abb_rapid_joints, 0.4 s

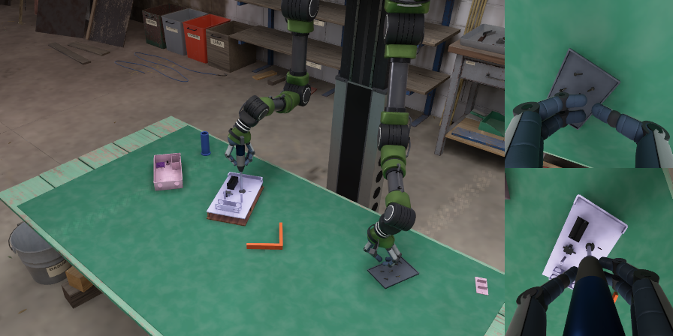R joints -11 -6 114 -25 -77 -140, 472 -190 188, 0 1 -100, -87 50 1, 26, tips 0 -21 144, 12 22 146, -12 21 146. L joints 35 17 64 23 -100 63, 449 460 44, -13 16 -98, 9 -98 -17, 6, tips 0 12 129, 12 -11 131, -12 -11 131. Torso joints 735. Base. Camera 1633 964 1231, -61 -57 -55, -68 73 -1
T_ROB_R: MoveAbsJ [-11.0,-5.9,114.3,-25.2,-77.4,-140.5], vmax, fine, tool0;
T_ROB_R: g_MoveTo 25.7;
T_ROB_R: Set_thumb [0.0,-21.2,144.1];
T_ROB_R: Set_index [11.5,22.1,146.0];
T_ROB_R: Set_middle [-11.5,21.1,145.7];
T_ROB_L: MoveAbsJ [35.0,16.7,64.0,23.5,-100.1,63.4], vmax, fine, tool0;
T_ROB_L: g_MoveTo 6.0;
T_ROB_L: Set_thumb [0.0,12.3,129.5];
T_ROB_L: Set_index [11.5,-10.9,130.7];
T_ROB_L: Set_middle [-11.5,-10.7,130.6];
Set_torso [735.1];
Set_base [0.0,0.0,0.0];

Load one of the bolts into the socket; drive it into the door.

T_ROB_R: MoveAbsJ [-11.3,-5.9,113.4,-25.4,-76.8,-139.9], vmax, fine, tool0;
T_ROB_R: g_MoveTo 11.0;
T_ROB_R: Set_thumb [0.0,-2.6,136.4];
T_ROB_R: Set_index [11.5,5.0,139.4];
T_ROB_R: Set_middle [-11.5,6.9,140.8];
T_ROB_L: g_MoveTo 5.8;
T_ROB_L: Set_thumb [0.0,12.2,129.5];
T_ROB_L: Set_index [11.5,-11.2,130.8];
T_ROB_L: Set_middle [-11.5,-10.2,130.2];
Set_base [0.1,-0.1,0.0];
